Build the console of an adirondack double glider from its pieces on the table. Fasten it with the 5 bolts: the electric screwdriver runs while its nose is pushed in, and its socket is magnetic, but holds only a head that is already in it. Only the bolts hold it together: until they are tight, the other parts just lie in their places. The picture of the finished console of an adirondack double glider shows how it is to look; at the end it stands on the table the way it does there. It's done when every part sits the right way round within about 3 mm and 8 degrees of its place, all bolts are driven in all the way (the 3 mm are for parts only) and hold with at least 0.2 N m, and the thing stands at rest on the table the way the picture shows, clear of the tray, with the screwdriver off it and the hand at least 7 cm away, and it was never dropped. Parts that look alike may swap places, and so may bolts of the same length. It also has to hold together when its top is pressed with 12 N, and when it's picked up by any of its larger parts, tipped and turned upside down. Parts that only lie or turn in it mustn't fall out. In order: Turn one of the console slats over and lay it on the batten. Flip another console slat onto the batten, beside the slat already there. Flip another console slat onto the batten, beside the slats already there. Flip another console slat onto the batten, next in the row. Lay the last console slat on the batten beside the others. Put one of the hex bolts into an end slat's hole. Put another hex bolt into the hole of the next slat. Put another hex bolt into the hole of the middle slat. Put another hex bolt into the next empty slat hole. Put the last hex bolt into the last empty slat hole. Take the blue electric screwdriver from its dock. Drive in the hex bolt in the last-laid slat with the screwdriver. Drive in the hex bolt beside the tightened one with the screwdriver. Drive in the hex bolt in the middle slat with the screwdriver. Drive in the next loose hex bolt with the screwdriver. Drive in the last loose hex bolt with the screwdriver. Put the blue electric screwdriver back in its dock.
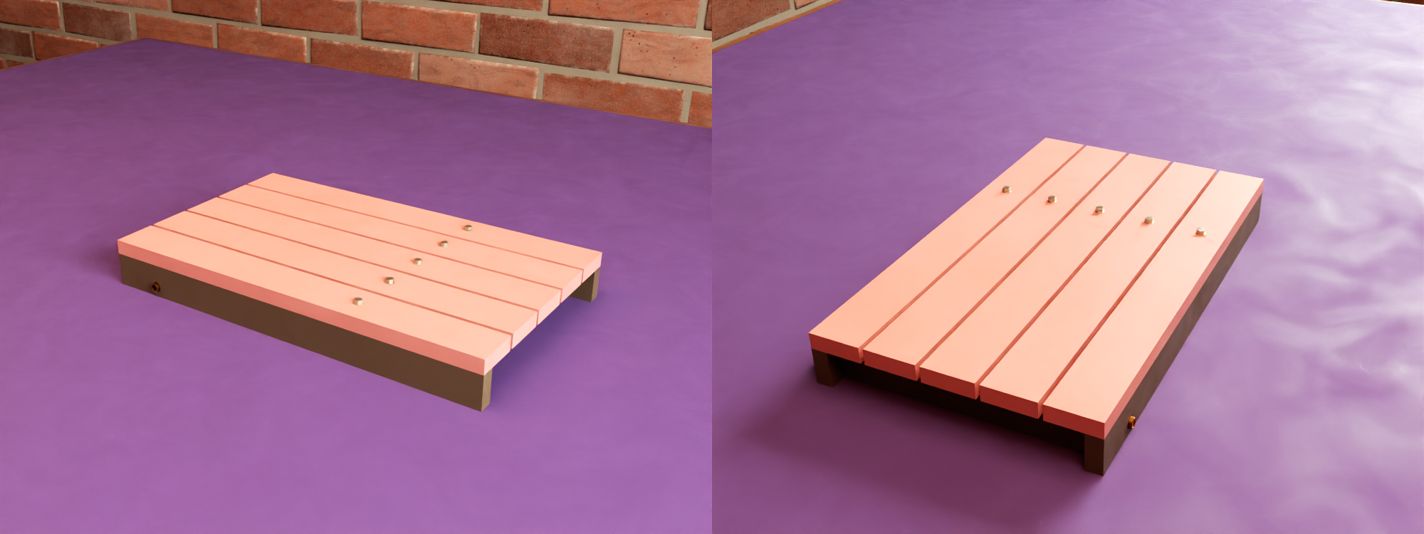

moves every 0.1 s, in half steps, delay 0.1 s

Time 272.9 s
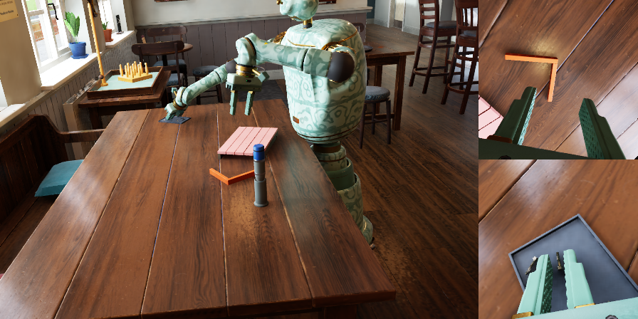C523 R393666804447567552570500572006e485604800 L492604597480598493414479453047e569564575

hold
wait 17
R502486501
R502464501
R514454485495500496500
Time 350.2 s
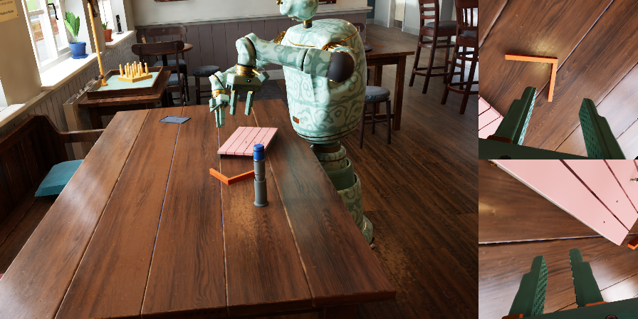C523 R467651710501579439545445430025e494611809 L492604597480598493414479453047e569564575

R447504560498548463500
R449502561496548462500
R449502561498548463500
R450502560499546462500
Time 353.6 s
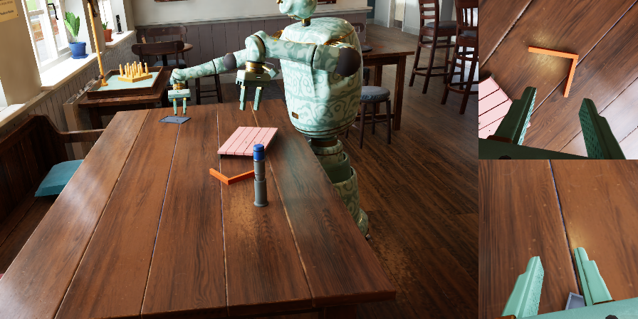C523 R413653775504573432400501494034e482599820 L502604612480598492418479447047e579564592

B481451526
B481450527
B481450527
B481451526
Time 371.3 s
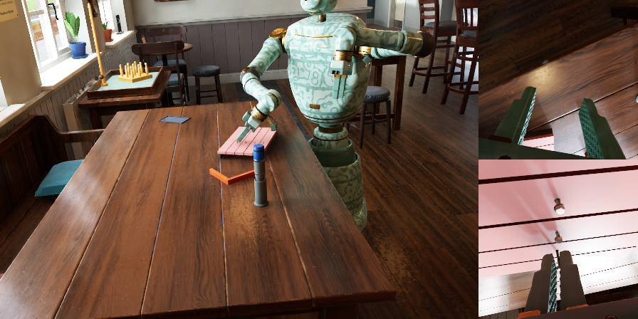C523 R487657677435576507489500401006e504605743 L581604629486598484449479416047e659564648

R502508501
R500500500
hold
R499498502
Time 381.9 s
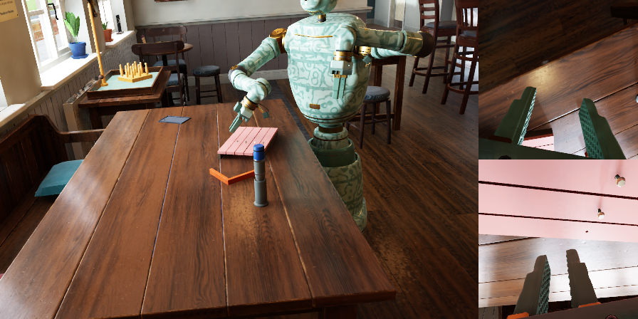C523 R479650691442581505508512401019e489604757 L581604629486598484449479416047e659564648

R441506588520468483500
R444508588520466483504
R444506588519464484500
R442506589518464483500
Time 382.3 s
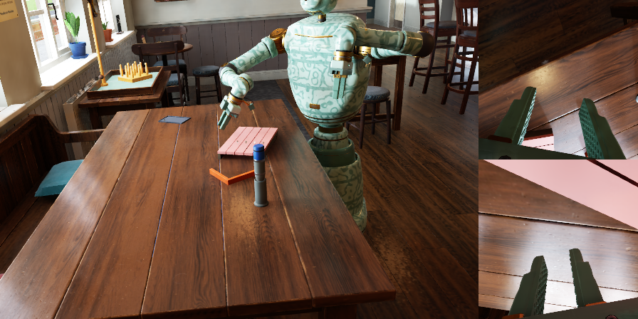C523 R467651709451587504534524409025e477604777 L581604629486598484449479416047e659564648

R442504587518466483500
R440504585516466485503
R443504585515464484500
R444506588512462484500
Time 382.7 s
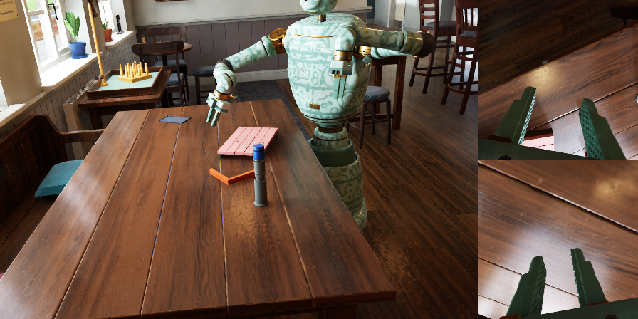C523 R454653728461592504559529425028e472602797 L581604629486598484449479416047e659564648

R444506588512462484500
R444504588512462484504
R443502585509462484500
R443502585509462484500
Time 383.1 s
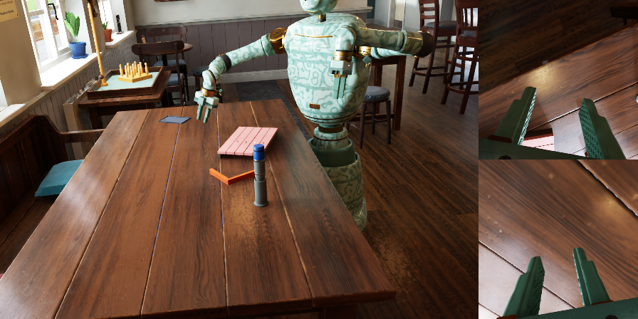C523 R442654746471596503580526447032e472598815 L581604629486598484449479416047e659564648

R444504588508460486500
R445504589508460486500
R444502588506460485500
R443502585504460485505
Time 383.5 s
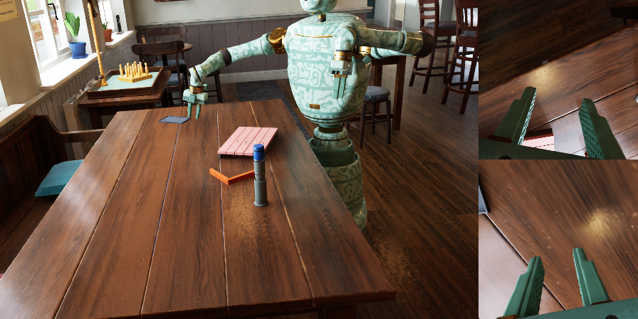C523 R430655764481598502595518473032e474593827 L581604629486598484449479416047e659564648

R442502587504460485500
R443502585502460487497
R443502585502460487500
R448502579501464488500
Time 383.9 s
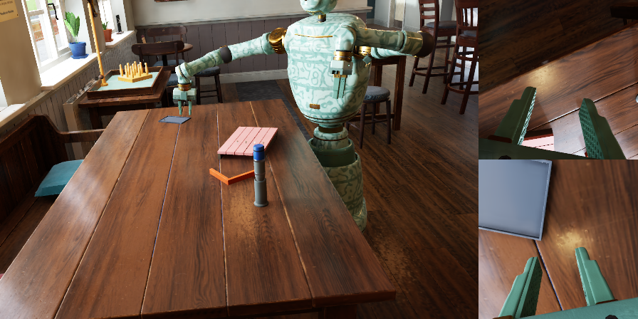C523 R418656782493600501600507502033e475591830 L581604629486598484449479416047e659564648

R460502563502472491500
R474500541501480496500
R488500519501490498500
hold
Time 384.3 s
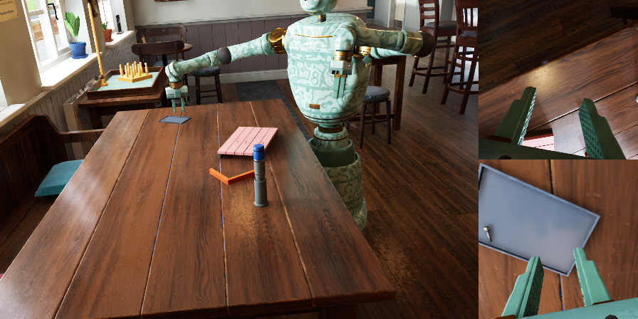C523 R409656796500600500597500523033e474592827 L581604629486598484449479416047e659564648

hold
R500498500
hold
B500498500
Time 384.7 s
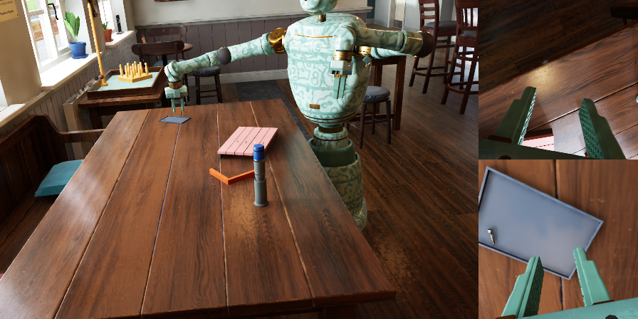C523 R408656796500600500597500524033e473592827 L581604629486598484449479416047e659564648

B503490500
B507475500
B510462500
B512455500
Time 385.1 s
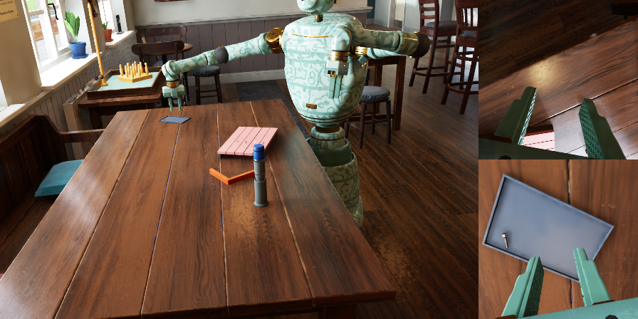C523 R402655799500600501597500524033e469592829 L575604632486598484449479416047e654564650

B512457500
B509466500
B505481500
hold
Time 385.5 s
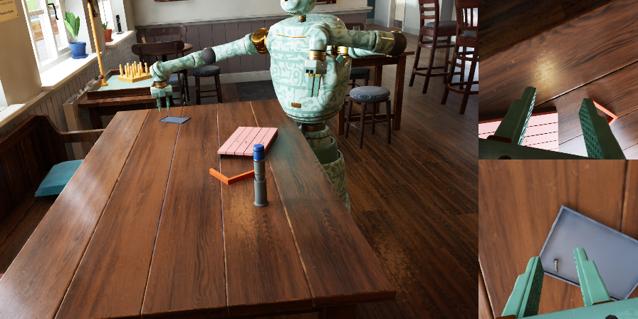C523 R387657807501600500597499524033e453592837 L559604640486598484449479416047e639564658

hold
hold
hold
hold
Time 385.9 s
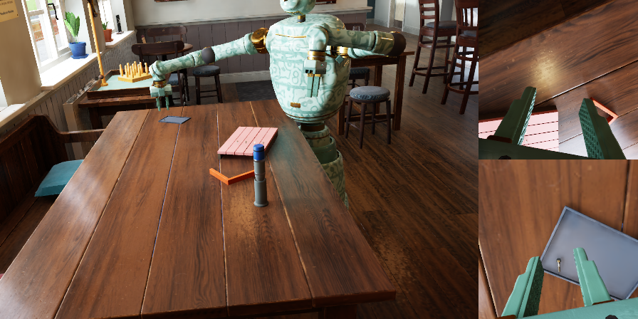C523 R386656807500600501597500524033e452592837 L559604640486598484449479416047e637564659

hold
hold
hold
hold
hold
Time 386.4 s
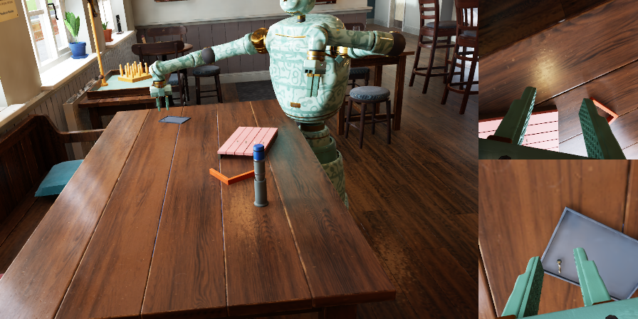C523 R386656807500600501597500524033e452592837 L559604640486598484449479416047e637564659

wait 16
R501504498500500500495
R502520491500502500500
R502534484500504500496
R503540480500504500500
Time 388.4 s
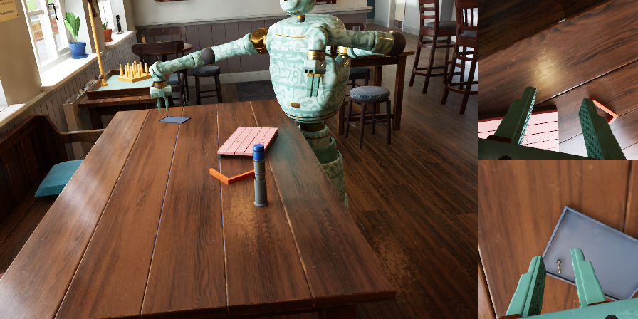C523 R387658806500600501597500523028e452593836 L559604640486598484449479416047e637564659

R502536481499504502500
R501528486
R501518488
R501508496
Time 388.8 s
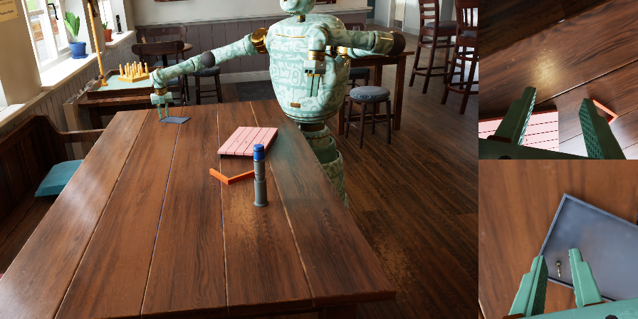C523 R387665802500600500598500521024e451597833 L559604640486598484449479416047e637564659

hold
hold
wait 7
R500500500500500500495
R501500498500504500500
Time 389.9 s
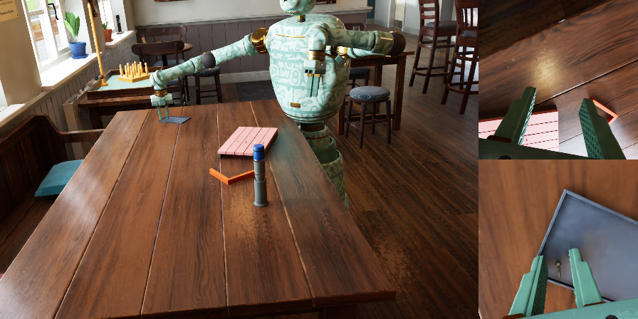C523 R387667802500600500598500521024e451597832 L559604640486598484449479416047e637564659

R501500496500510500492
R501500496501514498500
R502502494501512498500
R502502497500508500500
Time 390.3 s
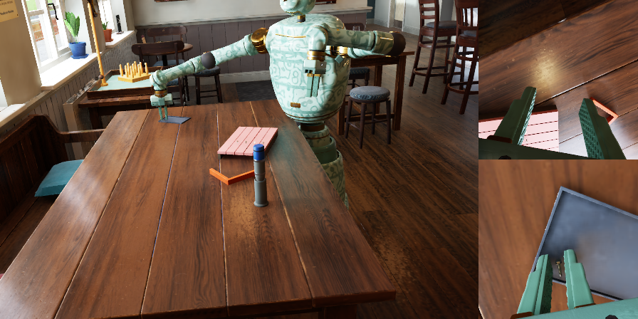C523 R387667801500600500599500515014e451598831 L559604640486598484449479416047e637564659

R500502500
R499502502500502500500
R500504500
hold
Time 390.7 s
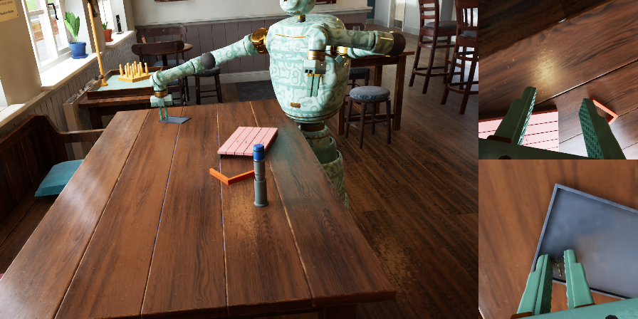C523 R387668801500600500599500511014e451598830 L559604640486598484449479416047e637564659

R502504501
hold
R500500500
hold
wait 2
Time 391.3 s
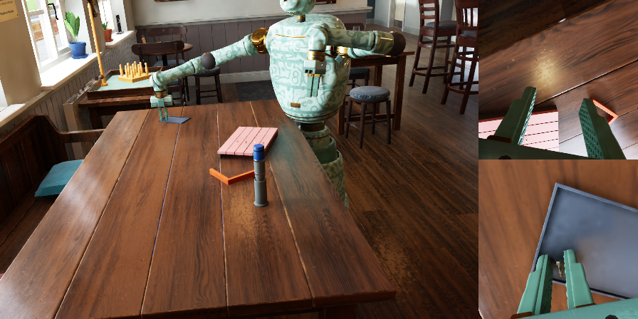C523 R387668801500600501599500511014e451598830 L559604640486598484449479416047e637564659

hold
hold
hold
R502500501500500500486
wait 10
R500490500500502500500
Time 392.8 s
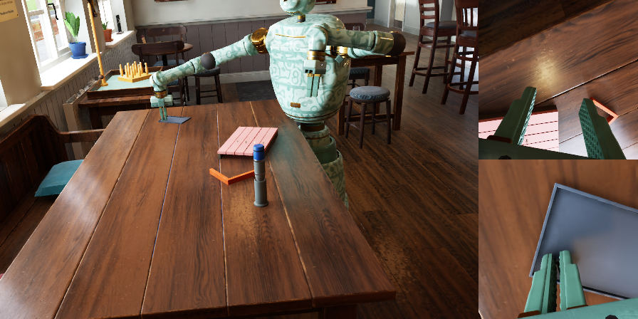C523 R387668801500600501599500511006e451598830 L559604640486598484449479416047e637564659

R500478500500506500500
R500476500500520500500
R503488500498538499500
R504498498498552499500
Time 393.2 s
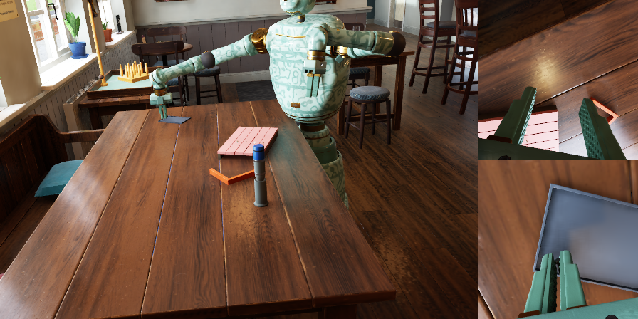C523 R387665801500600500600500500006e451597831 L559604640486598484449479416047e637564659

R502500497500558500500
R501498498502558501500
R501498498500558500500
R503498500500558500500
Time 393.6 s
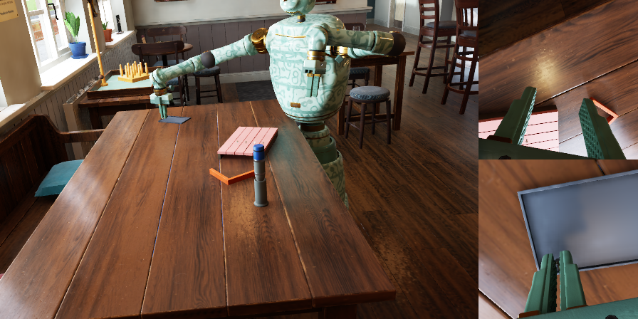C523 R387665800500600501592500460006e451597831 L559604640486598484449479416047e637564659

R502500497500558500500
R501500498500558500500
R501498498499558502500
R503498500499558502500
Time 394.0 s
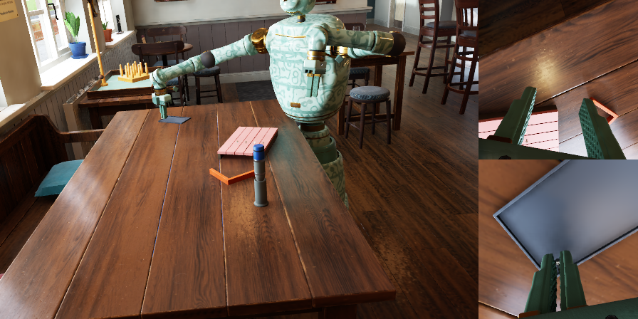C523 R388665800500600500566500425006e451596831 L559604640486598484449479416047e637564659

R503500500500558500500
R501500498500558500500
R502498497500558500500
R504498498500558500500
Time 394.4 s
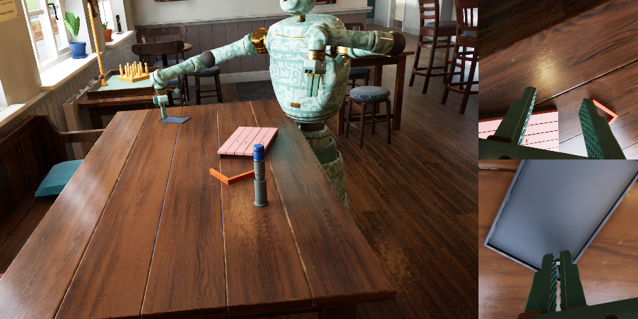C523 R388665799499600500529501404006e451596832 L559604640486598484449479416047e637564659

R503498500500558500500
R501498498500560500500
R502498497500558500500
R502500497500554500500
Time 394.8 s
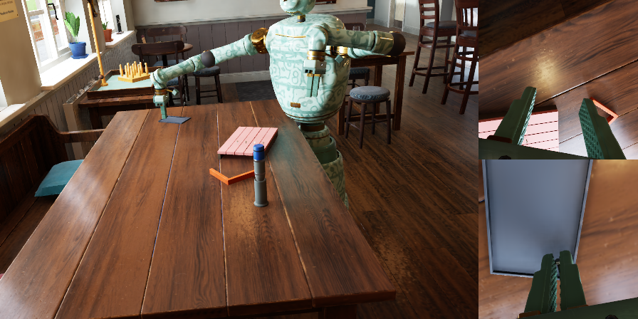C523 R389665798499600501486501401006e451596832 L559604640486598484449479416047e637564659

R501500498500550500500
R501506498500534500500
R500514500500516500500
R500514500
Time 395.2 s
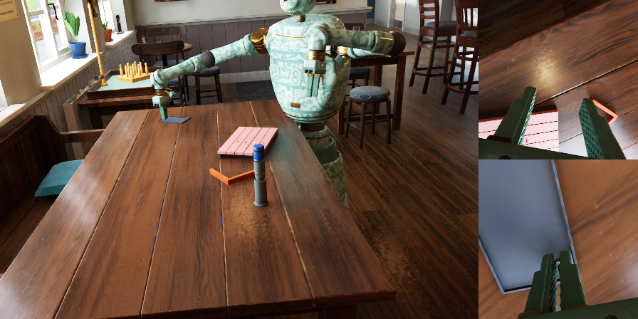C523 R389666798500600501457501410006e451596832 L559604640486598484449479416047e637564659

hold
R502500501499500502500
R502498501
hold
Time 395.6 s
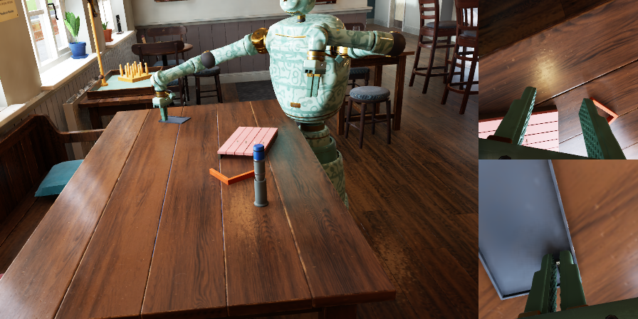C523 R389667798499600501456500410006e451597831 L559604640486598484449479416047e637564659

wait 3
R502502501
hold
R500504500
R500504500
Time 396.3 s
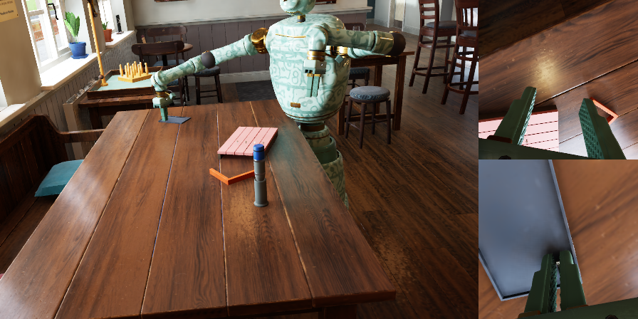C523 R389667798499600501456500410006e451597832 L559604640486598484449479416047e637564659

R500504500e498494496
R502504501
R502498501
hold
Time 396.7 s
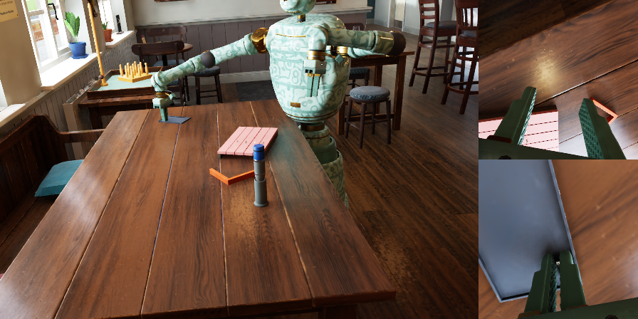C523 R389668798499600501456500410006e451596831 L559604640486598484449479416047e637564659

hold
R500498500
hold
R500500500
hold
R502500501500500500514
